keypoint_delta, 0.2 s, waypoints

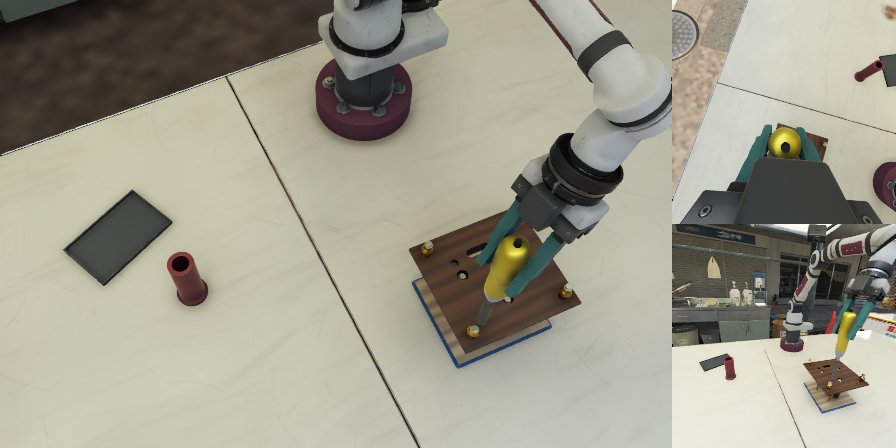R 180 697 336, -32 92 -23, -59 0 81, 34. Camera 1005, 0 87 49, 100 0 0

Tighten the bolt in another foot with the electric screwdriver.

R530480511482500526522500470
